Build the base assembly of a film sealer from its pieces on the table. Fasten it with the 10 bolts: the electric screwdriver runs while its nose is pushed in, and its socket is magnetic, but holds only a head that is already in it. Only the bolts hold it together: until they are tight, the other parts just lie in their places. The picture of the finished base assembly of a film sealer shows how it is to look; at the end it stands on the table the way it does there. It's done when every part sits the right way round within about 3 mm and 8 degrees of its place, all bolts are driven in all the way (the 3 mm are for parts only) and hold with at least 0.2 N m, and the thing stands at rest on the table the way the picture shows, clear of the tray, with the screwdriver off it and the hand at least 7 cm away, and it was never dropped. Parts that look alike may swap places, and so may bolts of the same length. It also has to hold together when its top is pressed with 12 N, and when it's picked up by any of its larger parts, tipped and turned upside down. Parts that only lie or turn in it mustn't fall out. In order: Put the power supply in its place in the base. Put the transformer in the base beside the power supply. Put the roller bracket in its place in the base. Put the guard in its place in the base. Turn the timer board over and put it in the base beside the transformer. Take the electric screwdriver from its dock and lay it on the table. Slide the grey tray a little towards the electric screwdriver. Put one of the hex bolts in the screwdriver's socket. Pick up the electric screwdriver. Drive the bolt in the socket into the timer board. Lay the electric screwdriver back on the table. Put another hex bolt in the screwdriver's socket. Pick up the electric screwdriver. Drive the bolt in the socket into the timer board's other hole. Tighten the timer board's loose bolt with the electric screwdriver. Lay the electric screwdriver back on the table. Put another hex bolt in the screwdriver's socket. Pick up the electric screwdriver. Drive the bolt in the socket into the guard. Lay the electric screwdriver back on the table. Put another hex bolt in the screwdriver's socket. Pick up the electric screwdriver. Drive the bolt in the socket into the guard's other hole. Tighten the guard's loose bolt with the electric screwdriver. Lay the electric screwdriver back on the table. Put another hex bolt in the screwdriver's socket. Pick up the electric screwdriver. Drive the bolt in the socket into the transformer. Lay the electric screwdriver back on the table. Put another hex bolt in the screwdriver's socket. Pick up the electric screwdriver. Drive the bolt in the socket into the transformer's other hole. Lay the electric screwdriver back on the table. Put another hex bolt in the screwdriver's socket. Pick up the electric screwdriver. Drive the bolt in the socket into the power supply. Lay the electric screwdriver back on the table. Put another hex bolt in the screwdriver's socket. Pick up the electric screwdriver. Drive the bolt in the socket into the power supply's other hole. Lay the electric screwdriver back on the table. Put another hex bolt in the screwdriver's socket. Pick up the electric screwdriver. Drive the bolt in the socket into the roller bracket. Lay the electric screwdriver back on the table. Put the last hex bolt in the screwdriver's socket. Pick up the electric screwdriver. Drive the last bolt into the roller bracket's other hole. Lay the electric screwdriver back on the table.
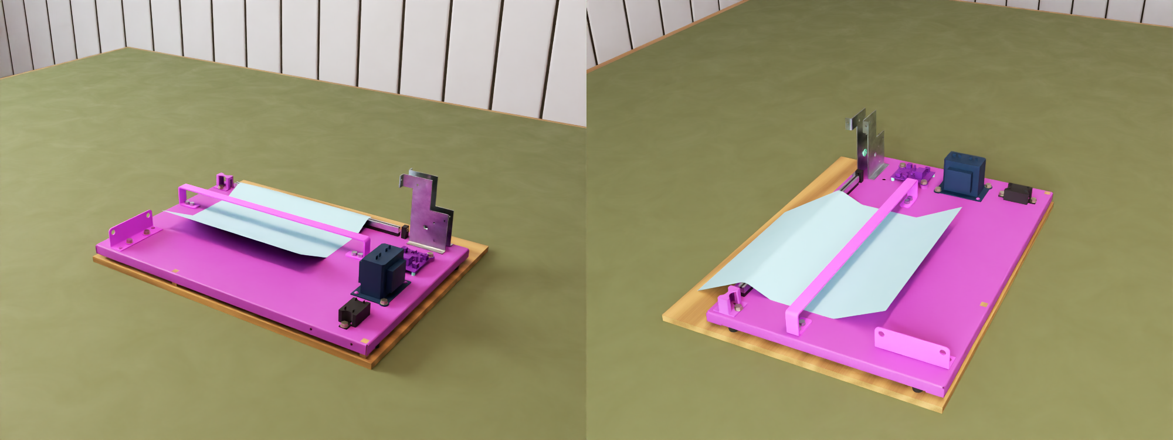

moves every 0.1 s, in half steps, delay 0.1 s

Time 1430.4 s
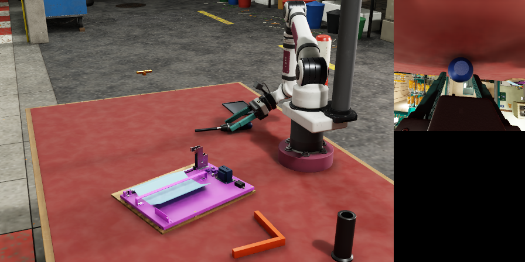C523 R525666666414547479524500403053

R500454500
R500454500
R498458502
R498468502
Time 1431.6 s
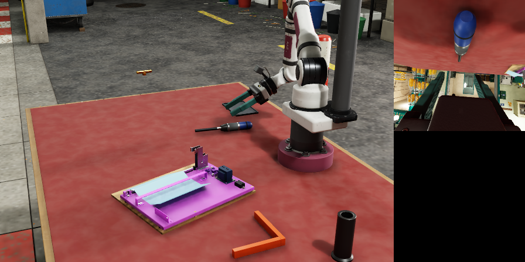C523 R525653666414547479524500403060

hold
hold
hold
hold
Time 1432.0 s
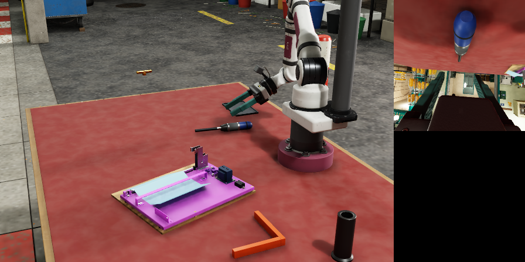C523 R525653666414547479524500403060

done
